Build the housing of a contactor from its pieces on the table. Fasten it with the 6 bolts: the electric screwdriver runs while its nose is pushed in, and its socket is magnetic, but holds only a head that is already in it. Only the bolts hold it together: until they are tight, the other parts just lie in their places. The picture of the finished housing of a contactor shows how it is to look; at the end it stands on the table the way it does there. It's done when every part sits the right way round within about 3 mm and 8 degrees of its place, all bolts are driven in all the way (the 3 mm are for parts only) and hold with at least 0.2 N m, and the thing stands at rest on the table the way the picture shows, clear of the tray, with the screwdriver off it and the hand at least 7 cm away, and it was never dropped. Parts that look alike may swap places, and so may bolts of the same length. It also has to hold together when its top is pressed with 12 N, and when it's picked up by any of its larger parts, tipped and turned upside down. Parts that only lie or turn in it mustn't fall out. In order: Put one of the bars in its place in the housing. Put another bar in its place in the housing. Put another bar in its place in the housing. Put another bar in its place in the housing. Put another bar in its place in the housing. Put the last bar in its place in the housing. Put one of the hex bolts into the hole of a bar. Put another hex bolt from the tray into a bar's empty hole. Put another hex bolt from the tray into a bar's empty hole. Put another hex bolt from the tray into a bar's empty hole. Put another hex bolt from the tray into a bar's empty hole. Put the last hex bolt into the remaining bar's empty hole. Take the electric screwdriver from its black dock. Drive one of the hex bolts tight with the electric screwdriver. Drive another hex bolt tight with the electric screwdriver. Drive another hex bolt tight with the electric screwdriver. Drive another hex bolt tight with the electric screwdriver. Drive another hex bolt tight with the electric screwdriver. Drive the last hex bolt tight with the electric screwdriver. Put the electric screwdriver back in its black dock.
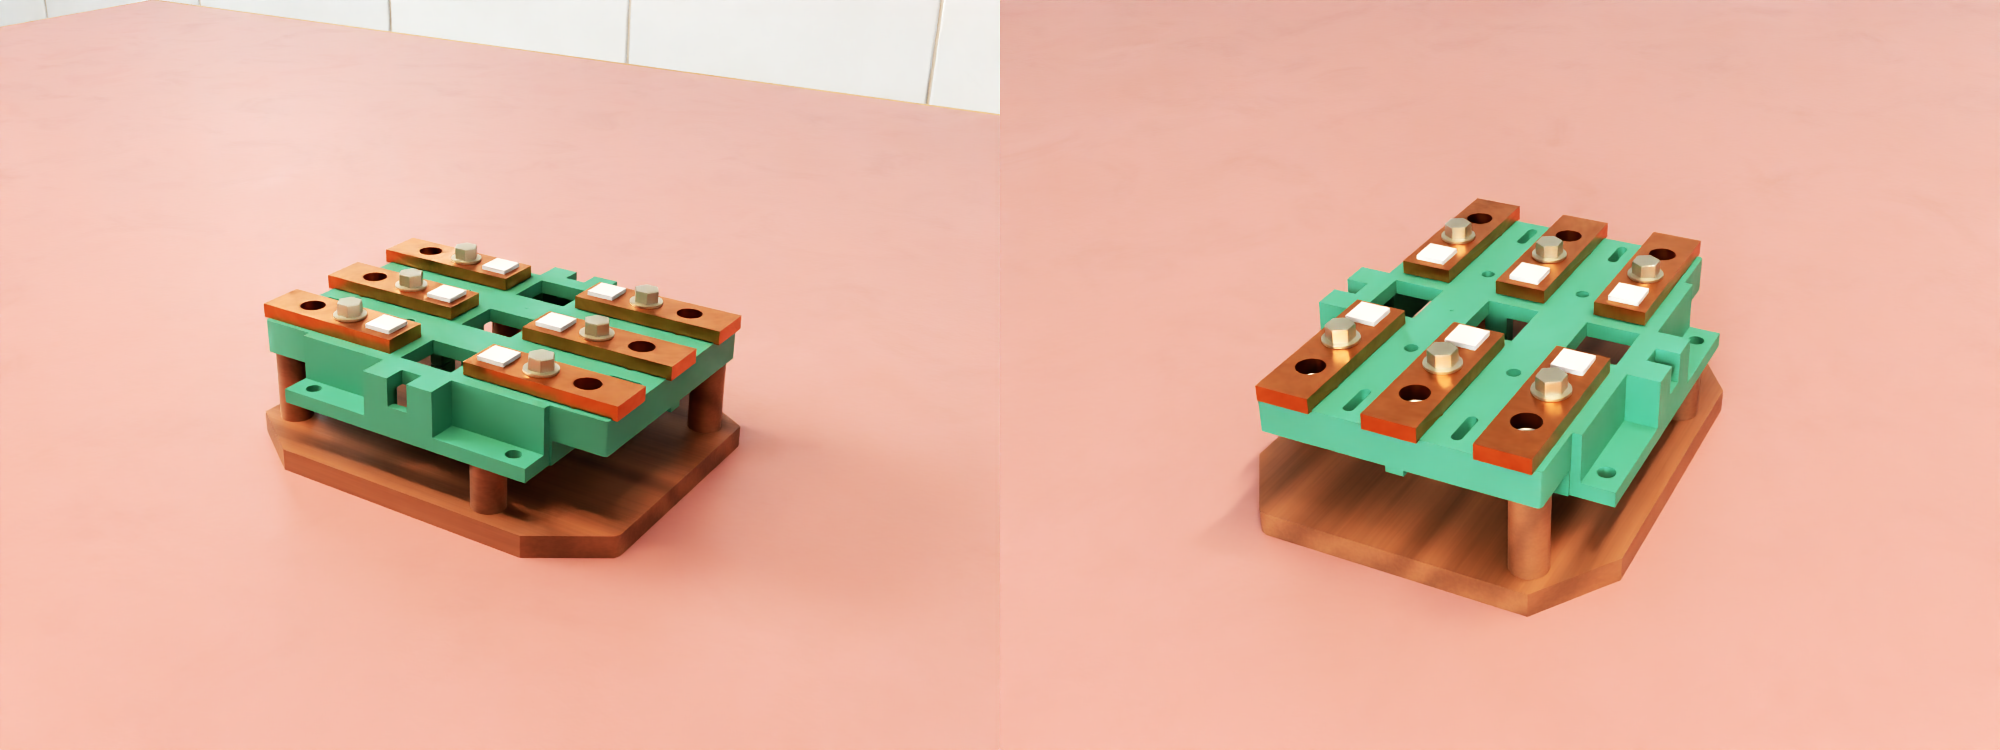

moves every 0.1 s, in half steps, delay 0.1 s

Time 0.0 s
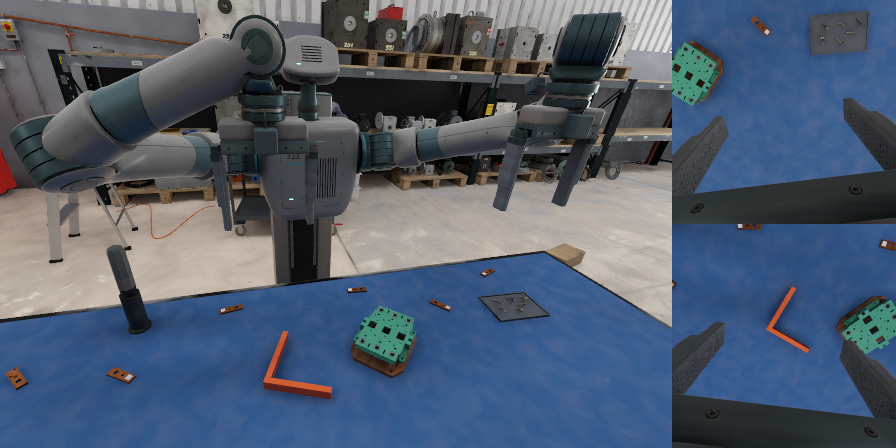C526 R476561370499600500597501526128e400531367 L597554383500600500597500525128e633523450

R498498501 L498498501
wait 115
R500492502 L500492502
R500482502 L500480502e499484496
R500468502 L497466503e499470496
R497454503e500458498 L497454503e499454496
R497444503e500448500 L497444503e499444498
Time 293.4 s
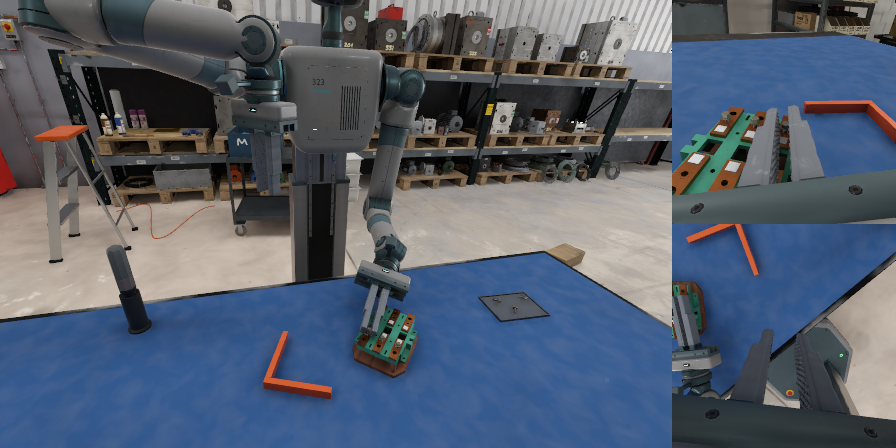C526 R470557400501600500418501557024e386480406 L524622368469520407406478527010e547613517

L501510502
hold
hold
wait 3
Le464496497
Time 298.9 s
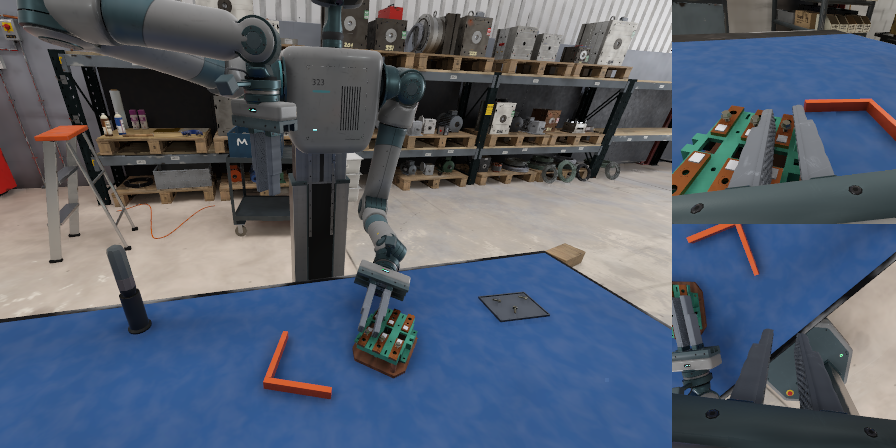C526 R470557400501600500418501557024e386480406 L524622369469521407406479527020e543613517

L511458505508500502500e502500490
L528446513517498504500e505500487
L550442523529496507505e507498479
L576450533539492510500e522500470
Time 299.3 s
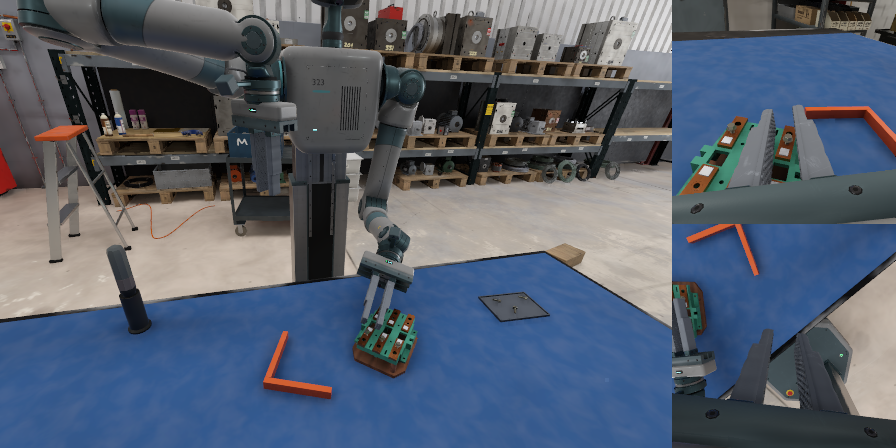C526 R470557400501600500418501557024e386480406 L526615369469525408406476525020e543613516

L601460541547488511500e549502459
L620474550553486511500
L629484554555484511504
L632494557555482509500
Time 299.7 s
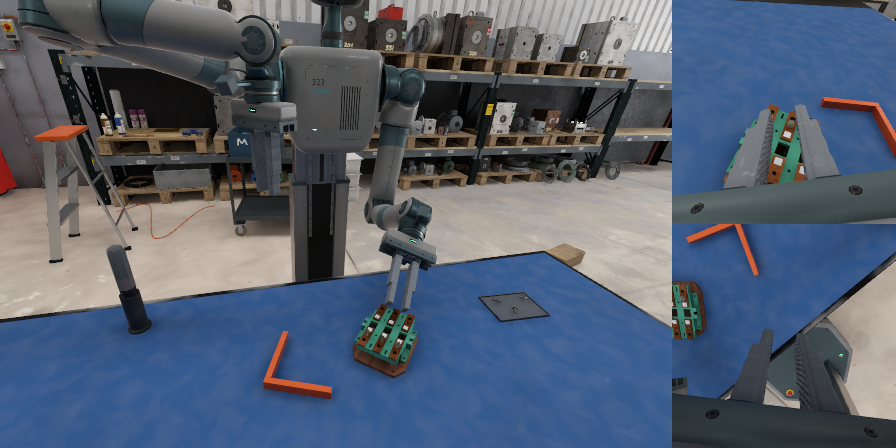C526 R470557400501600500418501557024e386480406 L542609376472546416407466513029e548613511

L632500559555482509503
L631506561554480507500
L631508561554478505503e623482442
L631510561554478505500e662474453
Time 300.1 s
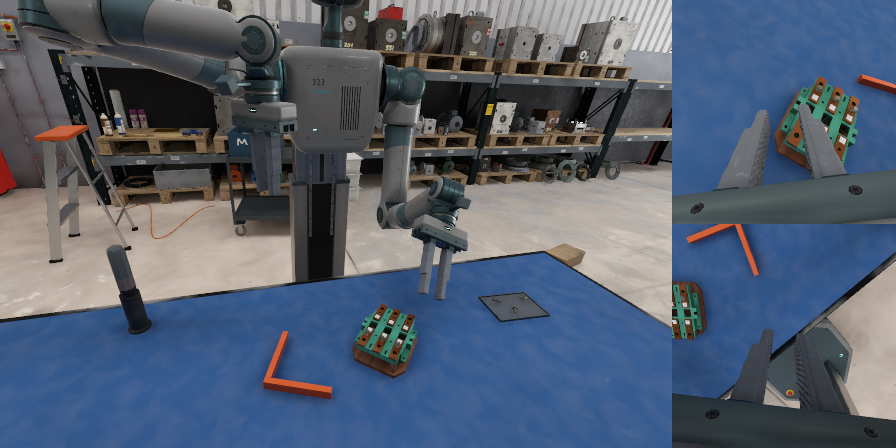C526 R470557400501600500418501557024e386480406 L563610385477568430409460492035e559612501

L634512559555476503503e692462463
L636516560553474501500e696448474
L638518560552474498500e692436481
L637520562552472498500e683424491
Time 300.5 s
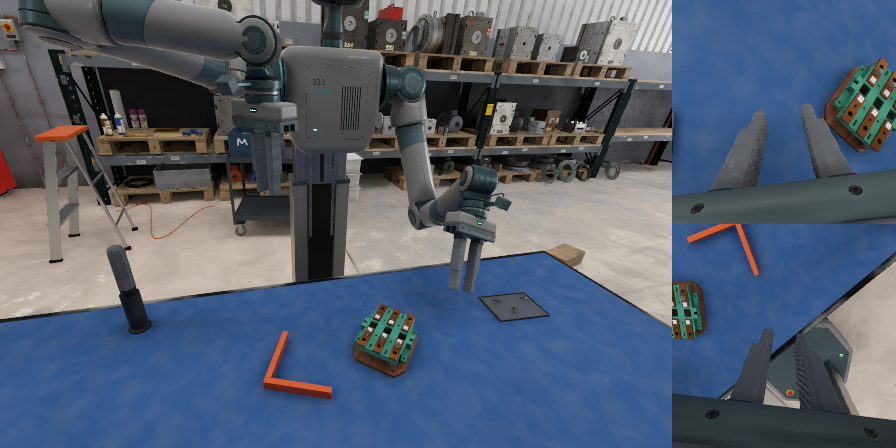C526 R470557400501600500418501557024e386480406 L584613394484585450412465468038e586607496

L637524564550472498500e673416499
L632530565550470496500e660408504
L628538564549470493505e645406507
L615546559545472492500e620410505
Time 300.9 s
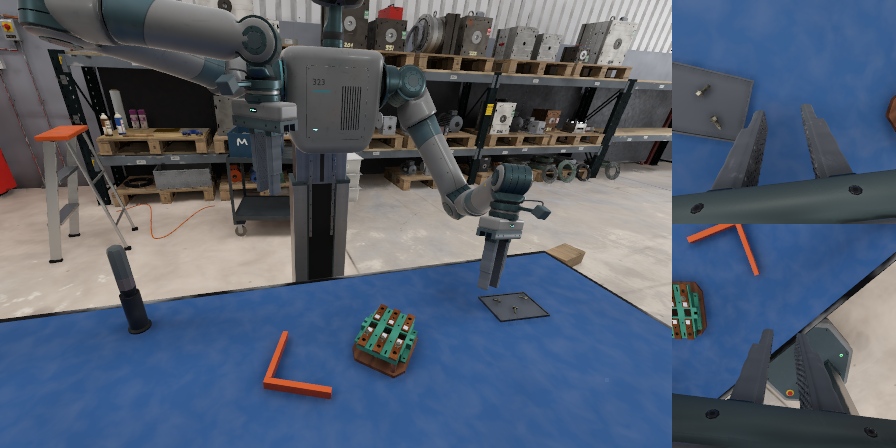C526 R470557400501600500418501557024e386480406 L605617404491596474418478447039e614595495

L599556549539474491496e595422500
L573558536531480491500e567438496
L546558524522486493500e545454494
L523548514513492497500e530468495
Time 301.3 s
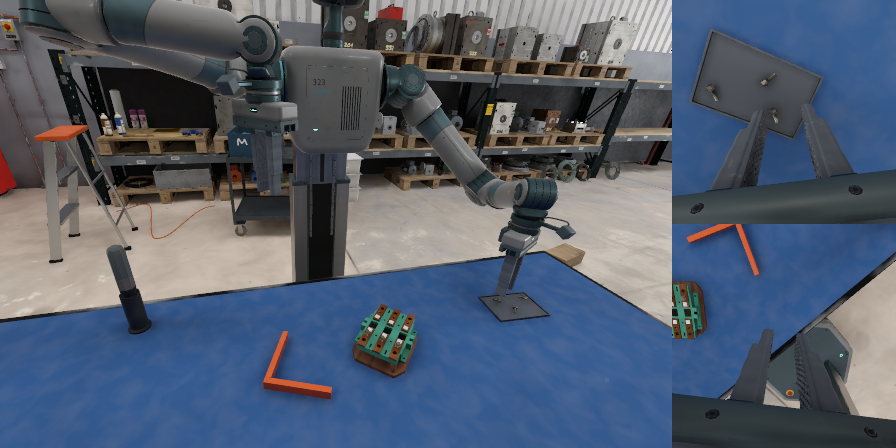C526 R470557400501600500418501557024e386480406 L621627411498600495426495433039e632582496

L508534508
L503520503e513488499
L500508502
hold
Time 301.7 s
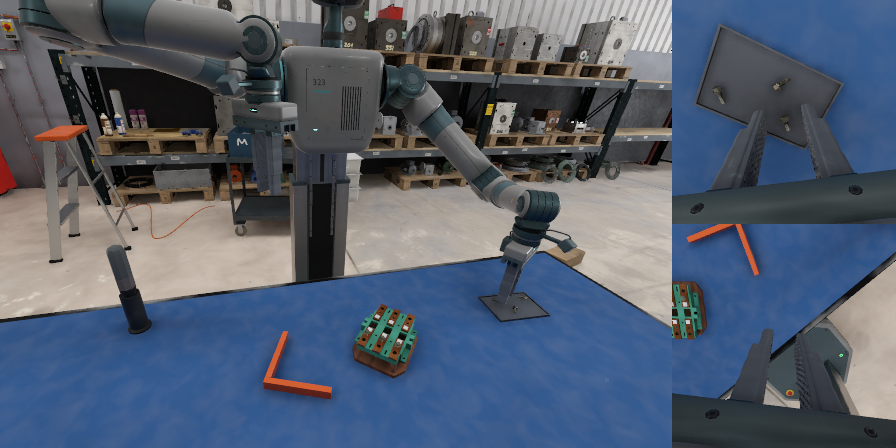C526 R470557400501600500418501557024e386480406 L623633412499600499428499431039e635578496

hold
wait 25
L500498502500498498489
L500500502500494498500
L499502504500488498477e502494499
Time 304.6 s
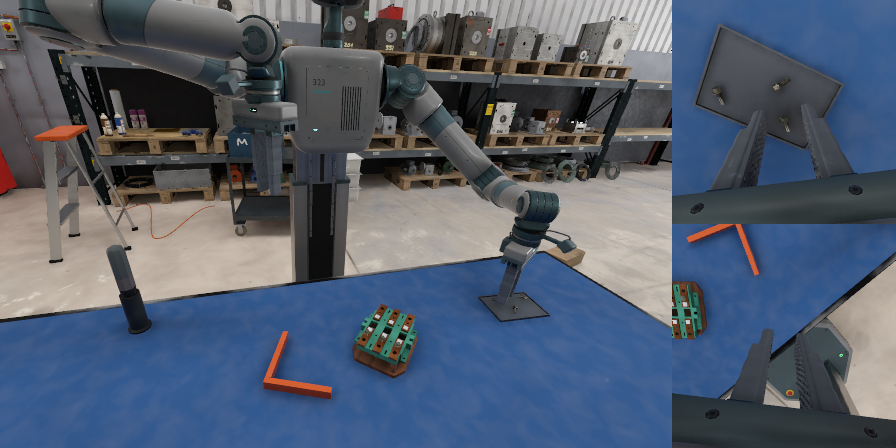C526 R470557400501600500418501557024e386480406 L623633412499600499428499431039e636577496

L499504504500484500500
L501506504500480500500
L501508504498484500500
L499508504
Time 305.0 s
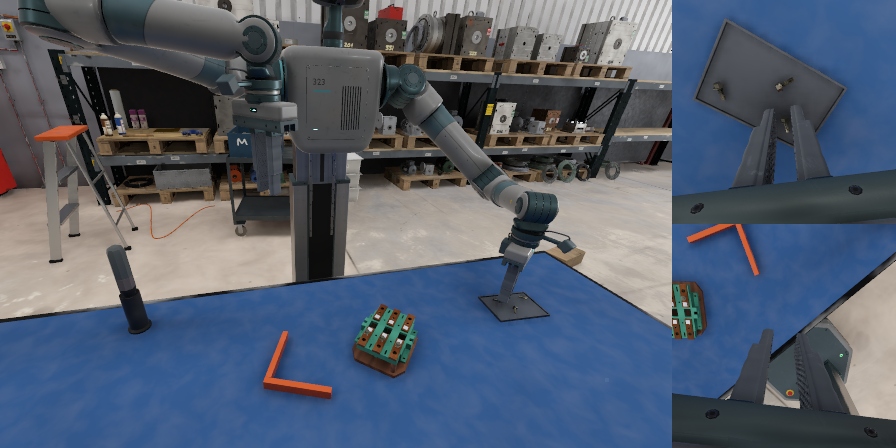C526 R470557400501600500418501557024e386480406 L623634412500600499433499425016e636577496

L500508502
L498510501500498500500
L500512502
L500512502
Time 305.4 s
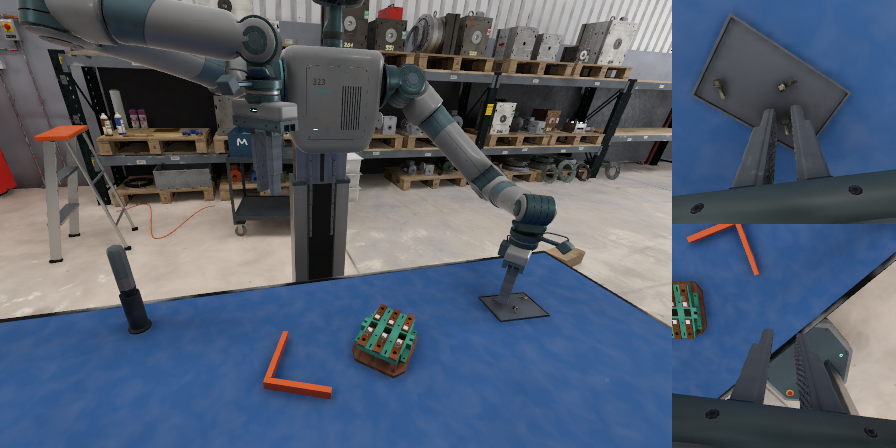C526 R470557400501600500418501557024e386480406 L623635413500600499437499423016e636577497

L500512502
L500512500
L500510500
L500508500
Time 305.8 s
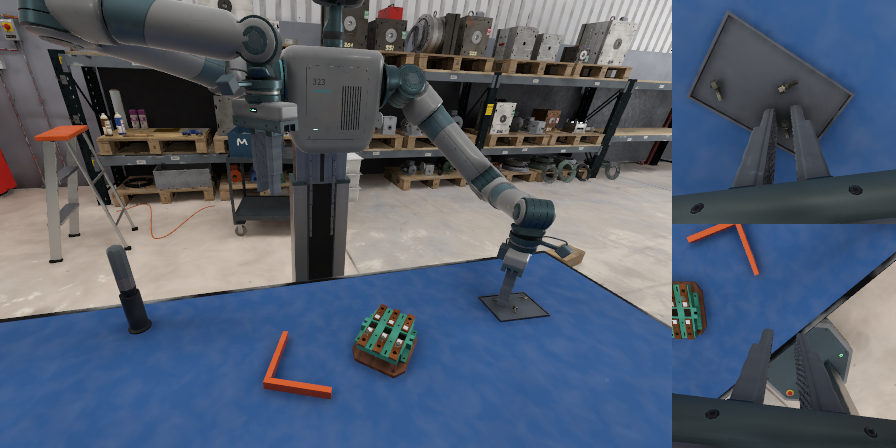C526 R470557400501600500418501557024e386480406 L623638413500600499437499422016e635578497

L500498502
hold
hold
hold
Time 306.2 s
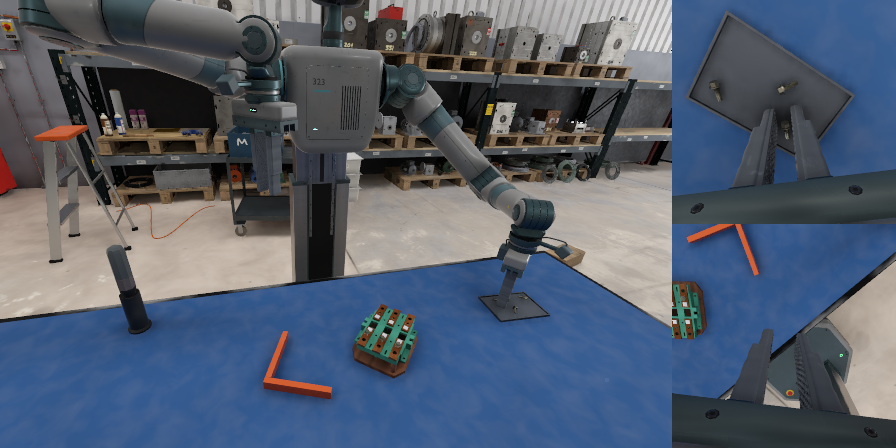C526 R470557400501600500418501557024e386480406 L623638413500600499437499422017e635578497

hold
hold
L500498502500500500484
hold
hold
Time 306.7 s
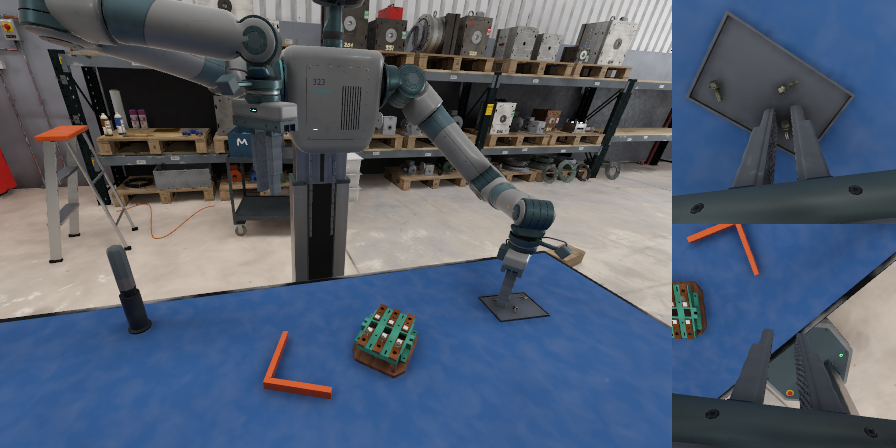C526 R470557400501600500418501557024e386480406 L623638413500600499437499422011e635578497

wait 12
L498492501
L498482500498502501500
L493464494489508502500
L484446488479518503500
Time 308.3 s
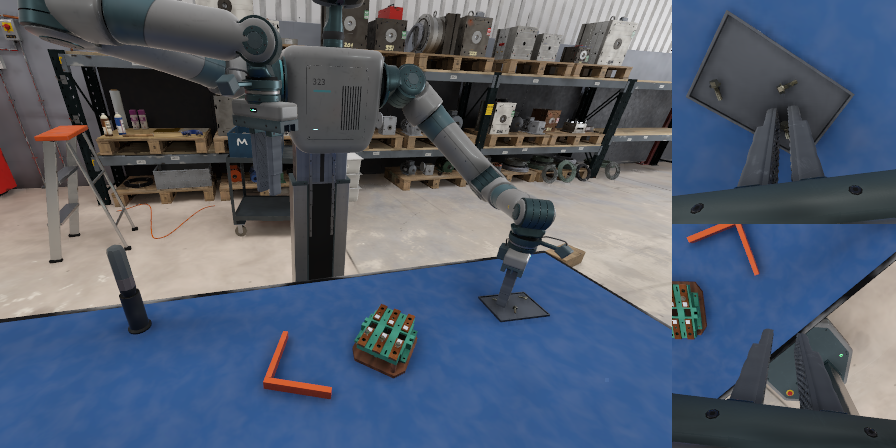C526 R470557400501600500418501557024e386480406 L622637413500600499437499423011e635578497

L466434477462532505500
L449428471449544508500
L431430463437554505500
L418432457428558501500
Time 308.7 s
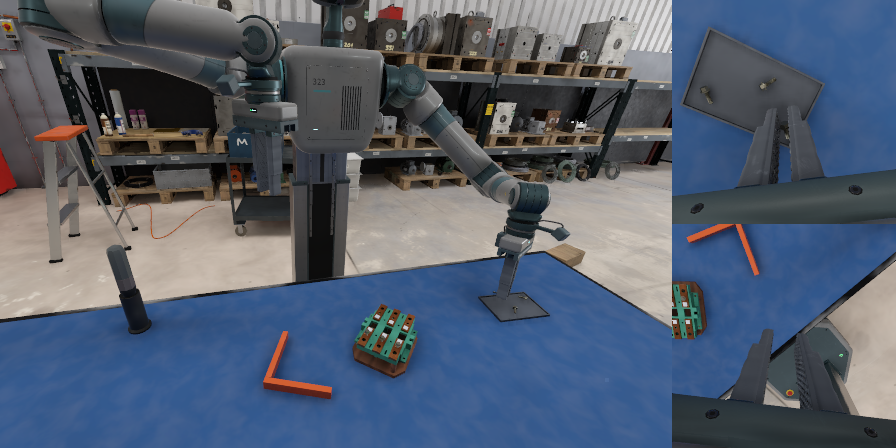C526 R470557400501600500418501557024e386480406 L618628409496598482426485434011e639576503

L407440452423558496500
L401444451420556491500
L399448451419552486500
L399450451416548482500
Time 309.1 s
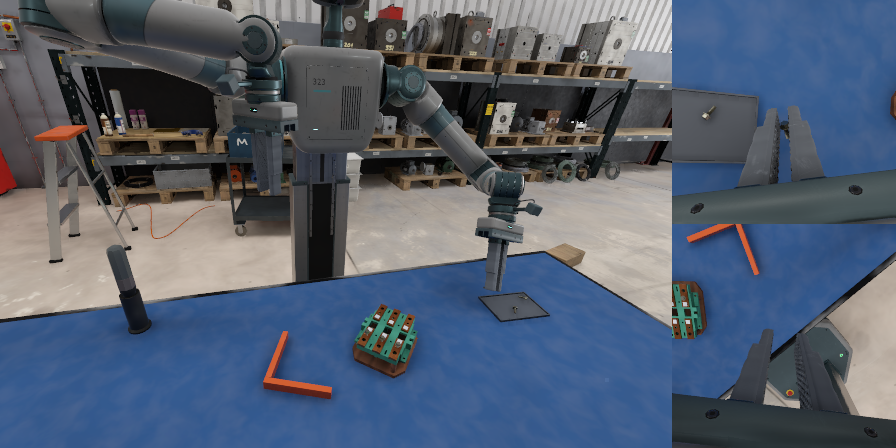C526 R470557400501600500418501557024e386480406 L604618401486584448410467470011e640577516

L399454451415542475500
L394458452414538473500
L392462453415532469500e392590546
L390466454421526470500e364604535
